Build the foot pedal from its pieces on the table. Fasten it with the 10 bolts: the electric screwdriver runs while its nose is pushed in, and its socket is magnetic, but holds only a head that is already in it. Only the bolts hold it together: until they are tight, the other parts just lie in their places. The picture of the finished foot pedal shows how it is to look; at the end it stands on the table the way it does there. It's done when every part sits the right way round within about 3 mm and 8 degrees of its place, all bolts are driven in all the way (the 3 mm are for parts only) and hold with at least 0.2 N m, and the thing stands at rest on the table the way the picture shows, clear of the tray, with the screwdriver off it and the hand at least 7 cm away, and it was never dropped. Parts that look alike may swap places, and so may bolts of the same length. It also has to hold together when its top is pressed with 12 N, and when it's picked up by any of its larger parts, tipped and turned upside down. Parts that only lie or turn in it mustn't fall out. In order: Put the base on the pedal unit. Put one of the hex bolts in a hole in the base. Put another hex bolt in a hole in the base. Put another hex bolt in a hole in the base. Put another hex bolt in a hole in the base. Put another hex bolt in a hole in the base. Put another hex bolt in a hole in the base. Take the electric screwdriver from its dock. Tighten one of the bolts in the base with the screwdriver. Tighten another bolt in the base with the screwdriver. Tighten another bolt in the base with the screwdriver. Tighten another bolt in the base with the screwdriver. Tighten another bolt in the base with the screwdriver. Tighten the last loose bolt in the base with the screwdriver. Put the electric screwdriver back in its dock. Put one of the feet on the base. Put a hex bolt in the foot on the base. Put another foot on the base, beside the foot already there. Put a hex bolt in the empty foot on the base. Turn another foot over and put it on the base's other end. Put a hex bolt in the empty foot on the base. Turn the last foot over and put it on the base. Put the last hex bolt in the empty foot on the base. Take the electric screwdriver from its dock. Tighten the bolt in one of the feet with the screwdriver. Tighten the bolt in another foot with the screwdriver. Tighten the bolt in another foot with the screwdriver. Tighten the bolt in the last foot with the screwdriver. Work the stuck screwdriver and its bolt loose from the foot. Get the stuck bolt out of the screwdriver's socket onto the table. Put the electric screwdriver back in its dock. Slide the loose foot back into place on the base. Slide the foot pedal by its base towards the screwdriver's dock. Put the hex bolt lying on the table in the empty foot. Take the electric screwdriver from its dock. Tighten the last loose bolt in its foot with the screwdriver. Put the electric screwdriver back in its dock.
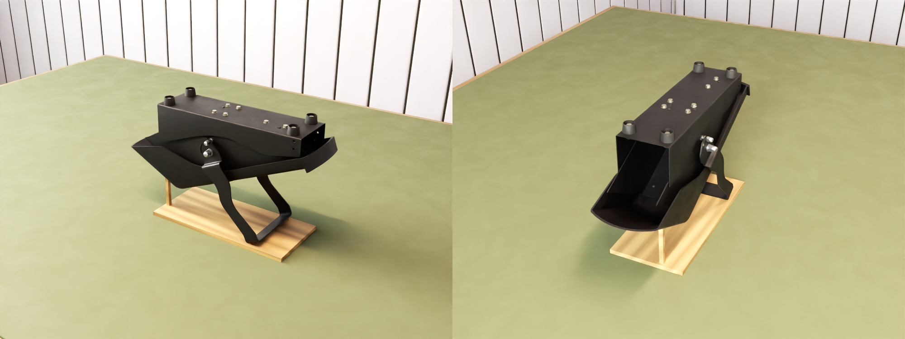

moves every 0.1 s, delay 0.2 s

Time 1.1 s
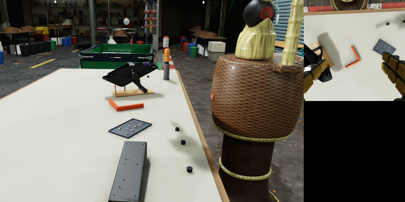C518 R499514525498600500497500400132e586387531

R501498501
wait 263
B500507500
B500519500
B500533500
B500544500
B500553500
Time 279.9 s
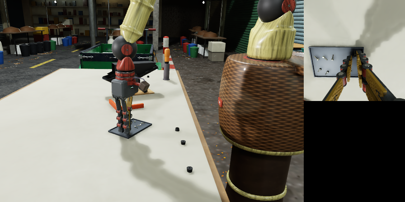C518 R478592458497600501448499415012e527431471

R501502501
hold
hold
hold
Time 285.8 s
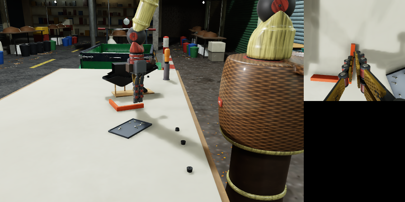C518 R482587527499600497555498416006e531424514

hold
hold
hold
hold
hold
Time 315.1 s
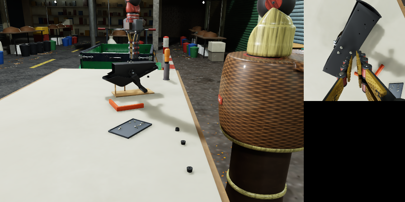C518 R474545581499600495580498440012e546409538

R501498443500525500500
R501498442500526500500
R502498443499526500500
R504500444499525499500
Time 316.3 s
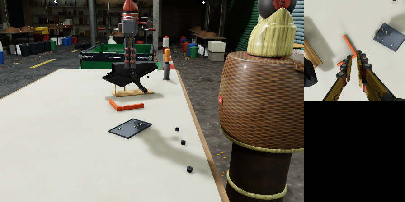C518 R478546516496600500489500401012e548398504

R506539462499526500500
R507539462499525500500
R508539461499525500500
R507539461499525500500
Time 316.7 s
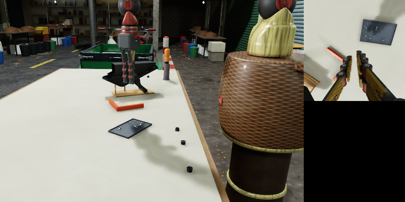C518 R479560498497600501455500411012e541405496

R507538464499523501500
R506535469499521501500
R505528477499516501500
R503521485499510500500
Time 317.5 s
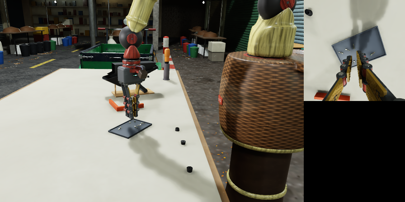C518 R483585474499600502418500443012e529422481

hold
hold
hold
hold
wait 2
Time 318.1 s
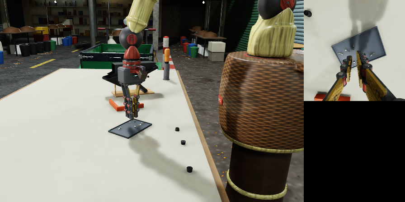C518 R483585474498600502417500444012e529422482

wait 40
R502499500
R506505495500502500500
R510511489500504500500
R511513487500504500500
R509510488500503501500
R506507493
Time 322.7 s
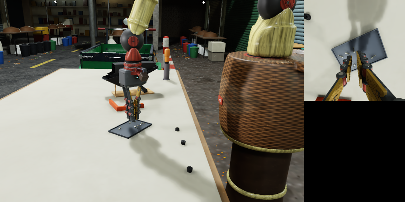C518 R485588472499600502416500446012e528423480

R503506498
R500505501
R500504501
R500502500500501500500
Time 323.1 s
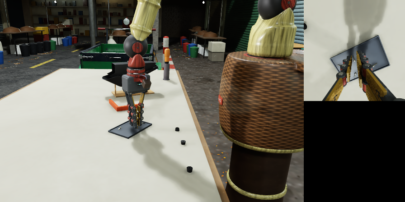C518 R487592468498600502415499448012e528426477

R501501500
hold
R501500501
R501499501
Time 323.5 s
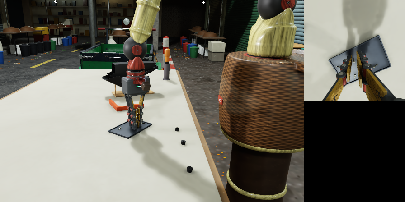C518 R487594468498600502414500449012e527427477

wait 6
R501498501500500500488
hold
hold
hold
hold
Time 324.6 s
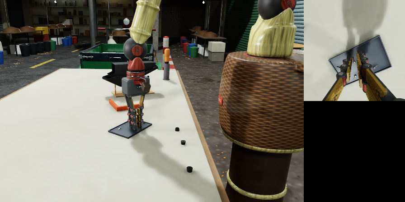C518 R487594468498600502414500449012e527428477

hold
hold
hold
hold
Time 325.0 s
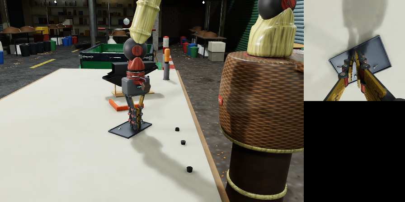C518 R487594468498600502414500449006e527427477

R501497501
R501495501
R501492501
R501489501
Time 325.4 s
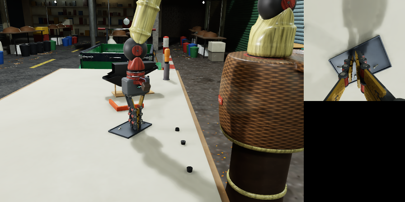C518 R487594469498600502414500449006e527427477

R501487501
R501487501
R501490501
hold
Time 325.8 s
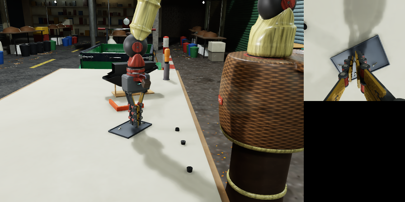C518 R487591469498600502414500449006e528425477

hold
hold
hold
hold
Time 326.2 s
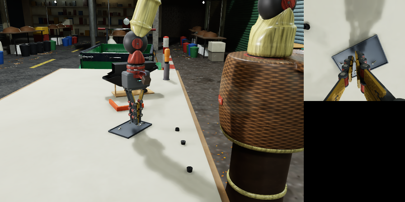C518 R487588469498600502414500449006e529423477

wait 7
R501496505499497500500
R501493510499492500500
R501490522500484500500
R502490534500477500500
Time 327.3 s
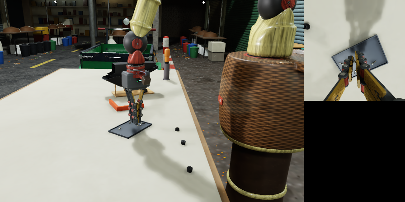C518 R487588469498600502415500448006e529423478

R502492544500470500500
R501495550500465500500
R500497553501462501500
R501499554501461500500
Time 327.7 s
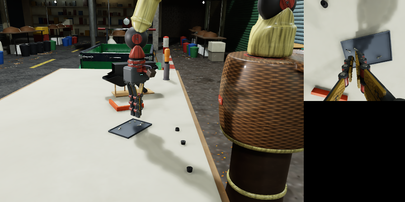C518 R487585481498600500434499425006e530420486

R502499554501461500500
R501498554501461500500
R501498553500463501500
R501498551500465500500
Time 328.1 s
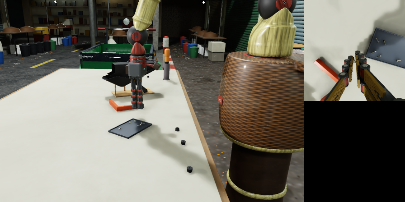C518 R486585503498600499480498402006e530420500

R502502542501470500500
R501505532501477500500
R501507519501485500500
R500506510501492500500
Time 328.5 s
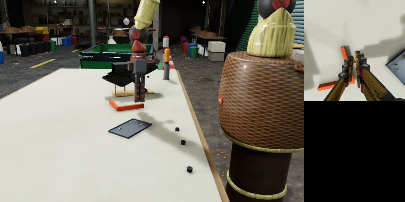C518 R486585523498600497528497404006e531420513

R501504503
hold
R501499499500500501500
hold
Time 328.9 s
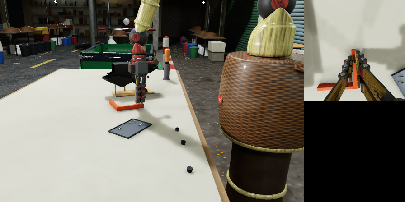C518 R485588529499600498541498409006e530423516

R501499500
hold
hold
R501498500
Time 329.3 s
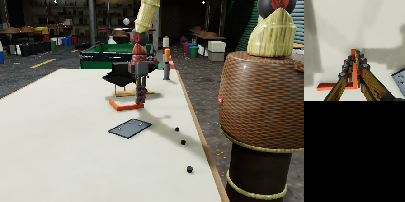C518 R485588529498600498541499409006e530423516

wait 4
R501500500500499500500
R502502499500498500500
R502503499500498500500
R502503499
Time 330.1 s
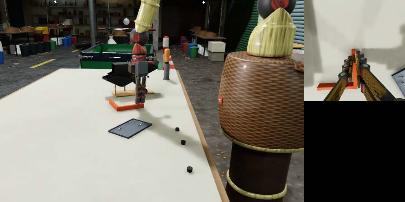C518 R485588529498600498541498409006e530423516

R501501500
R501500500500500500514
R501499500500500500505
hold
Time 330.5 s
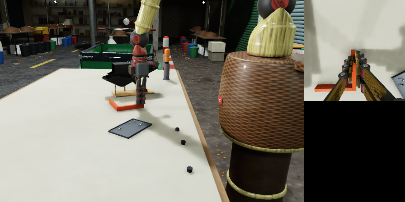C518 R486590528498600498543498410006e530424516

hold
hold
hold
hold
hold
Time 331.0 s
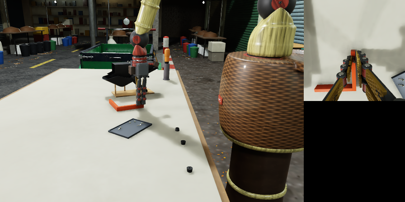C518 R486590528499600498543498410011e529424516

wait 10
R501497500501499500500
R500494500501499499505
R500492498503498494500
R499491498505497488500
R498493497509495483500
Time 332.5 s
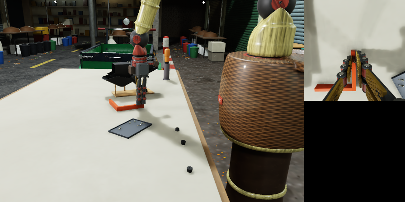C518 R486589528499600498544499410011e530424516

R498494498512495479505
R498496497514494477497
R498496498515494476500
R498497498515494476500
